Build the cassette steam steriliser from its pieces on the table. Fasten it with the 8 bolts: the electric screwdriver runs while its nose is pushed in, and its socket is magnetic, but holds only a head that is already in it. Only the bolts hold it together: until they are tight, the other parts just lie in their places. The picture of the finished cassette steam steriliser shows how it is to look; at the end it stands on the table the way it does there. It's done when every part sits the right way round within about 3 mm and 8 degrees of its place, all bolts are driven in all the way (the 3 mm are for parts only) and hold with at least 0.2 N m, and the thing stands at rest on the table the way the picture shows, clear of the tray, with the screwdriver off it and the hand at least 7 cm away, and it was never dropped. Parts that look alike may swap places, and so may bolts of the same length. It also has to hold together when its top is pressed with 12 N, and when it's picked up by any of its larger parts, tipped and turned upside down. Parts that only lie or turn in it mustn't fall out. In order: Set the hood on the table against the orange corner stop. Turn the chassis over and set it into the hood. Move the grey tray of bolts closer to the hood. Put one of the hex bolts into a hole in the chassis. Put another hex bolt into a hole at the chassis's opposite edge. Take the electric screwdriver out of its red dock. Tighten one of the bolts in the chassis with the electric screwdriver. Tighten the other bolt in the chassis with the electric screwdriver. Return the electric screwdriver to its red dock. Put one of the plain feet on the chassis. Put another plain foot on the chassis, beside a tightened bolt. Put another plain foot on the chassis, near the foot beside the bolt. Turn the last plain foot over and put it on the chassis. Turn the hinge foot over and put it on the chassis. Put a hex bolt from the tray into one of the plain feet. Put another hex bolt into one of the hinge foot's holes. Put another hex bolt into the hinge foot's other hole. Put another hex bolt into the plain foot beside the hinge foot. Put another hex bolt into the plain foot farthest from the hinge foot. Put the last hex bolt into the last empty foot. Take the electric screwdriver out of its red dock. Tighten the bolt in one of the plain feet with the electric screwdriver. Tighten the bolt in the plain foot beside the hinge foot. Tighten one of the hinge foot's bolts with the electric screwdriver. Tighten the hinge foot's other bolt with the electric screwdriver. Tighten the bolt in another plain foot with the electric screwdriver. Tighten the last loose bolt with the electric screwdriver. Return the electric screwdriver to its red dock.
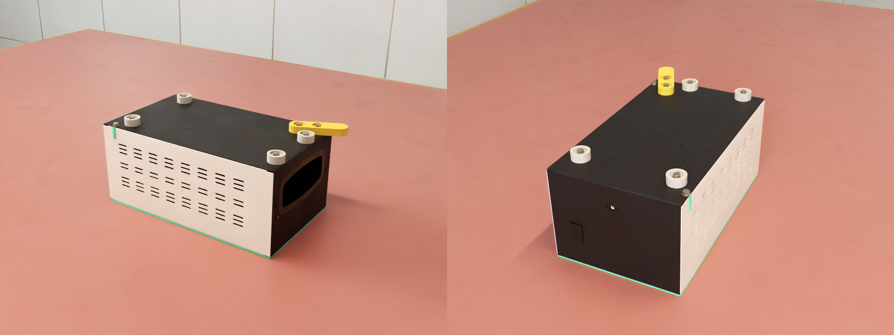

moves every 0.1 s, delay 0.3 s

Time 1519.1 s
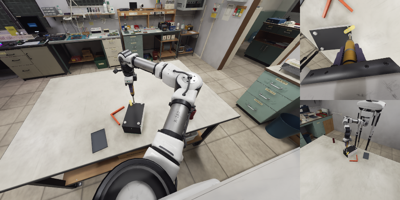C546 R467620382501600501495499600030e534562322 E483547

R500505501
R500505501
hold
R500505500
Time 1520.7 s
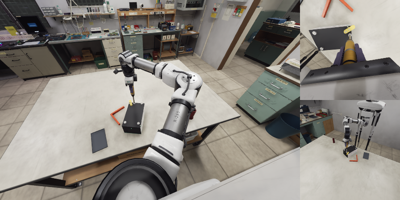C546 R467620382501600500495500600030e534561322 E483547

hold
hold
R500505501
R500506501
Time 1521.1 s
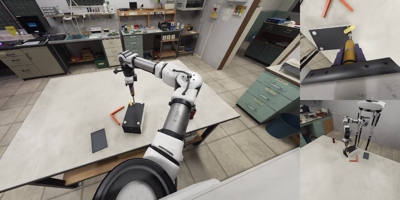C546 R467620382501600500495500600030e534561322 E483547

hold
R500505500
R500505500
hold
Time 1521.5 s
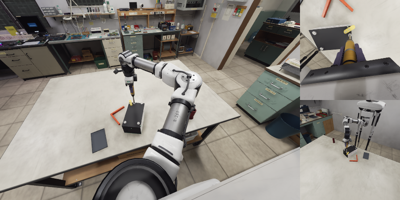C546 R467620382501600500495500600030e534562322 E483547

R500506500
hold
hold
hold
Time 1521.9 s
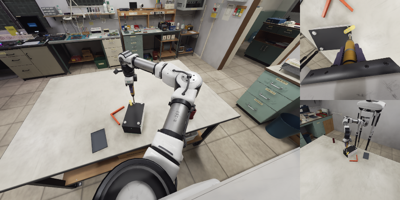C546 R467621382501600500495500600030e534562322 E483547

R500506501
hold
R500506500
hold
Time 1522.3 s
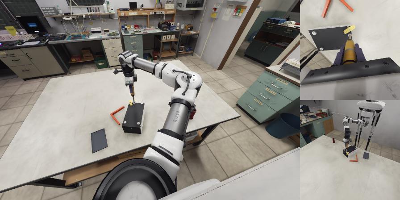C546 R467621382501600500494500600030e534562322 E483547

hold
hold
R500507500
hold
hold
R500506501
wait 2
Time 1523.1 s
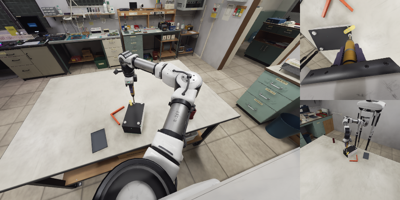C546 R467621382501600500495500600030e534562322 E483547

hold
hold
hold
hold
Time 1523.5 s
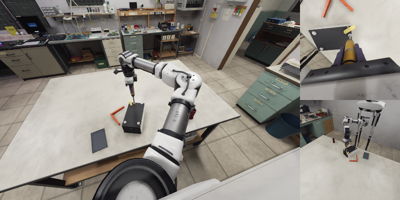C546 R467621382501600500495500600030e534562322 E483547

Re501498499
hold
hold
hold
hold
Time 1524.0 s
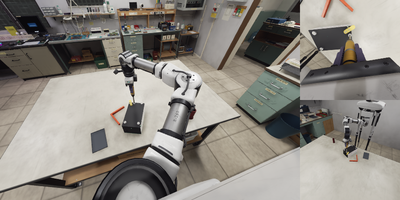C546 R467621382501600500495500600030e534561322 E483547

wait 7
R500504500
R500502500
R499500500500500499500
R495499499501500496500
R489501497503500491500
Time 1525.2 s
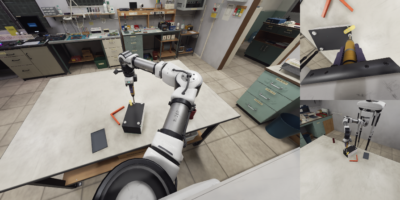C546 R467620382501600500495500600030e534560322 E483547

R484503496504500487500
R482504495504500485500
R482505495504500484500
R482507495505500484500
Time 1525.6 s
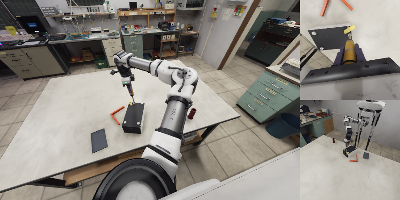C546 R463620381514599504495497600030e527557324 E483547

R484506496504500487500
R489502497503500491500
R494500499502500496500
R498497500
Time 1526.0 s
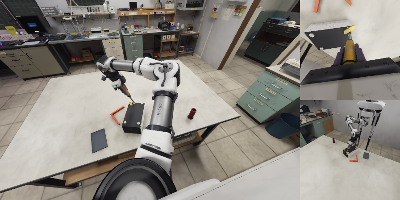C546 R456622379536593510494492599030e511554328 E483547

R499496500500500500500
hold
hold
hold
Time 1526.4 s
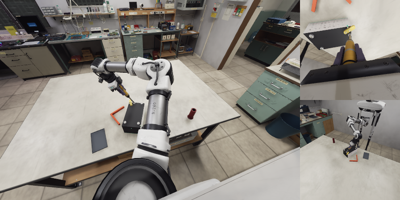C546 R454621379540591511494491599030e509553328 E483547

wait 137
R500498500
R500496500
R502494500500502502500
R504491501500505506500
R508489502499508511500
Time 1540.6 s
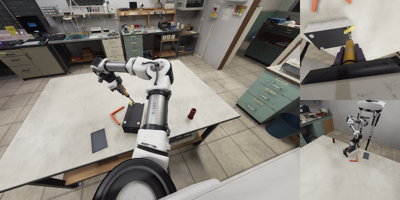C546 R454621378540591511493491599030e508553328 E483547

R513489504498511517500
R516492505497512519500
R517494505497512519500
R514497505498511516500
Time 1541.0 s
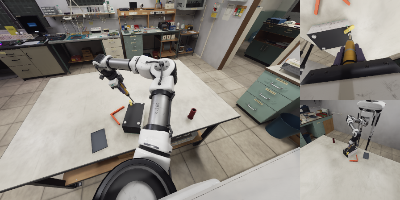C546 R456617379529595507503492600030e517553326 E483547

R510499504499508511500
R505499502499504506500
hold
hold
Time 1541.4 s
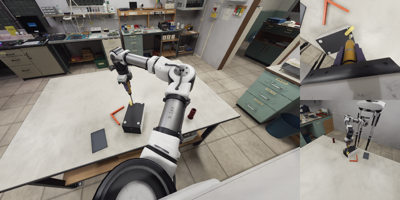C546 R463616381504600501521499598030e530557323 E483547

hold
hold
hold
hold
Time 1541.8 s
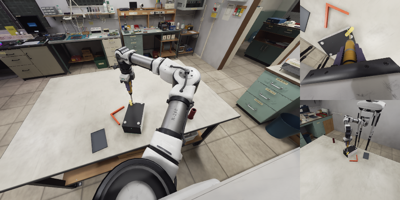C546 R464616382501600500523500597030e531557322 E483547

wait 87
R499499500
R495500501
R492501502
R491502502
R492502501
R496501501
R499501500
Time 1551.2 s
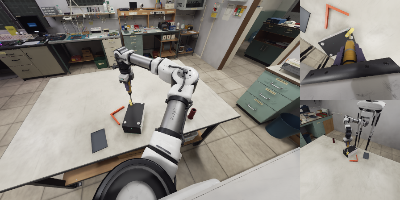C546 R461616382501600500523500597030e529558323 E483547

R500500500
hold
hold
hold
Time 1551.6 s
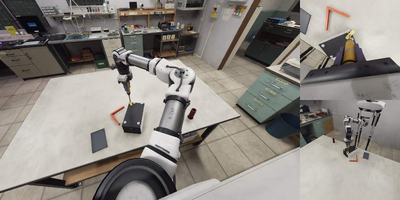C546 R460617382501600500523500597030e528558324 E483547

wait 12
R500500500
R500503500
R500505500
R500506500
R500506500
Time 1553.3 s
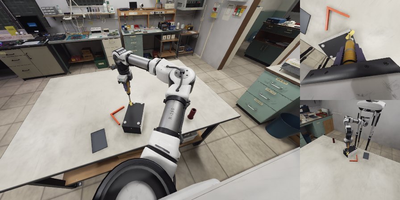C546 R460618383501600500523500597030e528558324 E483547

R500507500
hold
hold
R500505500
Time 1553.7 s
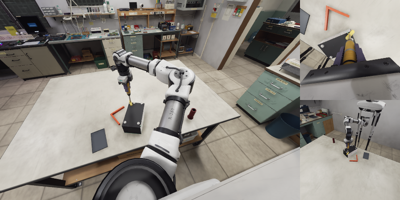C546 R460619383501600500523500597030e528559324 E483547

hold
R500506500
hold
R500506501
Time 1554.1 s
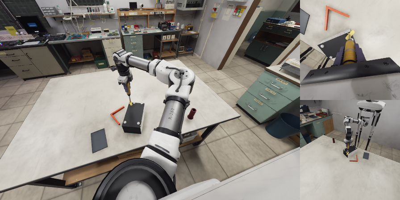C546 R460619383501600500523500597030e528559324 E483547

hold
hold
R500506500
hold
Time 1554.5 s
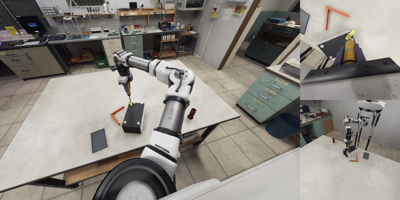C546 R460620383501600500523500597030e528560325 E483547

hold
hold
hold
hold
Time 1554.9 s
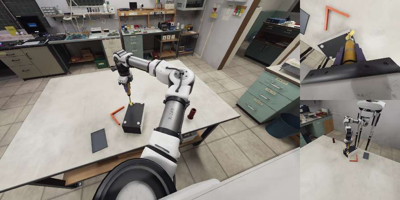C546 R460620383501600500523500597030e528560325 E483547

hold
hold
hold
hold
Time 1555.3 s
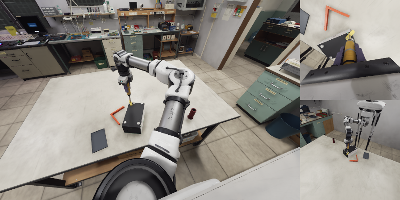C546 R460620383501600500523500597030e528560325 E483547

hold
hold
hold
R500506500
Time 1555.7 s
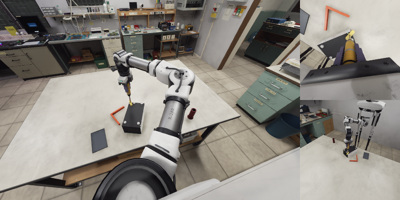C546 R460620383501600500523500597030e528560325 E483547

hold
hold
hold
R500506500
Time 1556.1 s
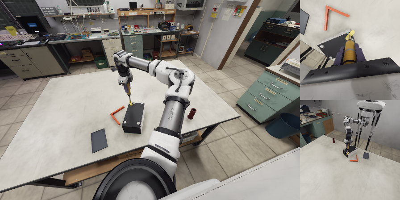C546 R460620383501600500523500597030e528560325 E483547

hold
R500506501
hold
R500506500
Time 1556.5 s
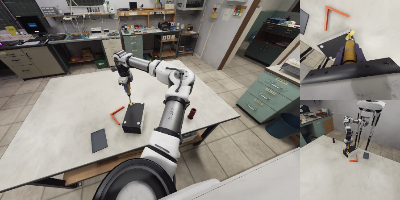C546 R460621383501600500523500597030e528560325 E483547

R500506500
hold
hold
hold
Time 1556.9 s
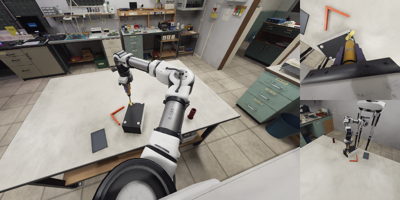C546 R460621383501600500523500597030e528560325 E483547

R500507500
hold
hold
R501506501
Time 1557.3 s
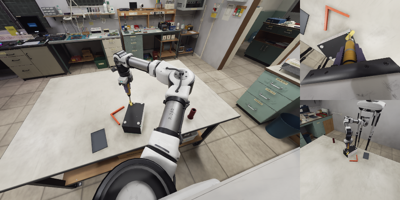C546 R460621383501600500523500597030e528560325 E483547

hold
hold
R500507500
hold
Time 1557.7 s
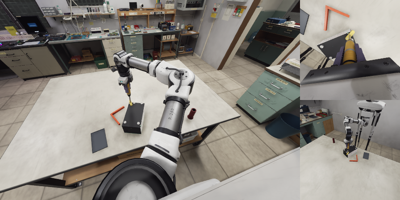C546 R460621383501600500523500597030e528560325 E483547

hold
hold
hold
hold
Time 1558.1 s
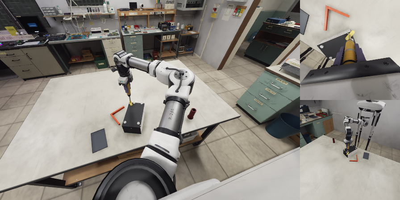C546 R460621383501600500523500597030e528560325 E483547

hold
Re501498499
hold
hold
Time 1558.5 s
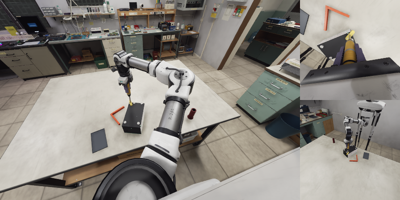C546 R460621383501600500523500597030e528560325 E483547

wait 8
R500505501
R500504500
R500501500501500500500
R501499499502500501500
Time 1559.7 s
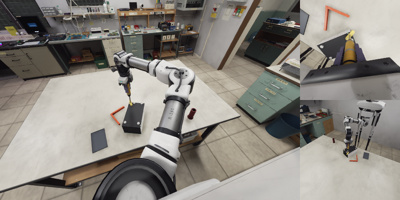C546 R460621383501600500523500597030e528559324 E483547

R503499495506501502500
R505501489511501504500
R506502485514500505500
R507504483516500505500
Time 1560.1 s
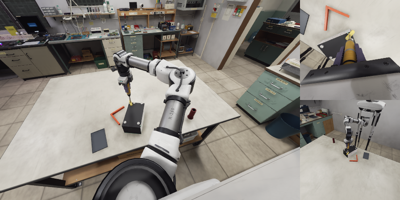C546 R460620382500600502523498597030e531558323 E483547

R507505482516500505500
R507506483516500506500
R505504487512500504500
R503501492508500503500
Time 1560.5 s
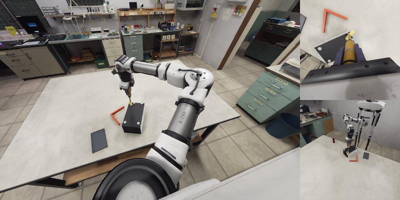C546 R463621374492596526525477594030e545555314 E483547

R501498496504500501500
R500496498
R500496499
hold
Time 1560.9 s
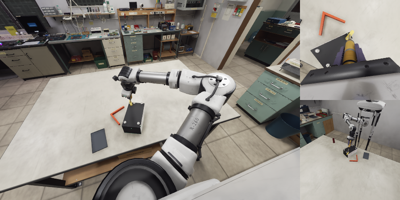C546 R464622370487592538526467591030e552555308 E483547

hold
hold
hold
hold
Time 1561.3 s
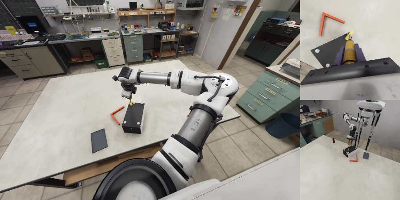C546 R464621370487592538526466590030e552555308 E483547

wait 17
R500498500
R500497500500501500500
R500494500498504500500
R500492501496507500500
R500492502493512501500
R500492502491517501500
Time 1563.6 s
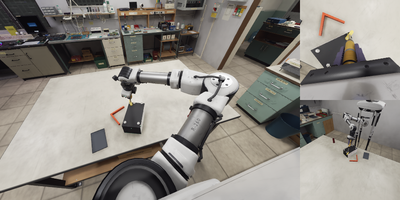C546 R464620370488592537528467590030e552554308 E483547

R500493503489520500500
R500494505488521500500
R499495506487522501500
R499496506487523501500
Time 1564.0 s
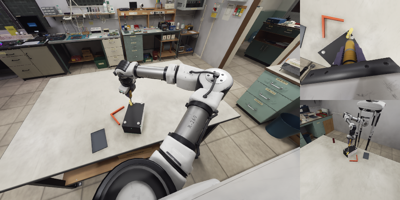C546 R464617371495596527549479585030e546552312 E483547

R499498506488521500500
R498499505490518500500
R498499504493513500500
R499499503495509500500
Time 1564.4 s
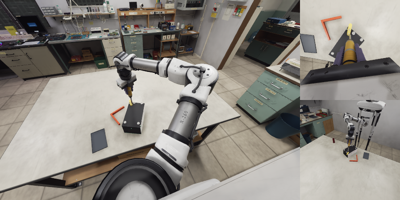C546 R464616374500600508574494567030e538552317 E483547

hold
hold
R501499500500500500500
hold
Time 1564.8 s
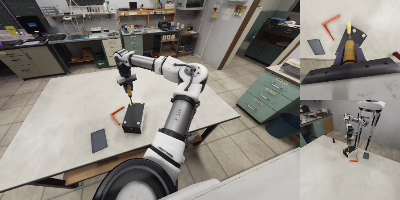C546 R464616375500600500583500555030e534553319 E483547

R500499500
hold
hold
hold
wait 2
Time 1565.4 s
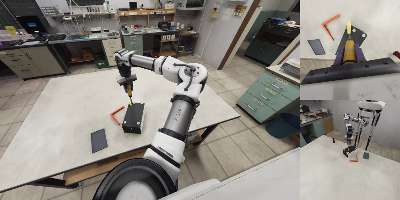C546 R464616375500600500583500555030e534553319 E483547

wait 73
R498499503
R496500505
R495501506
R495502506
R497502503
R499501501
hold
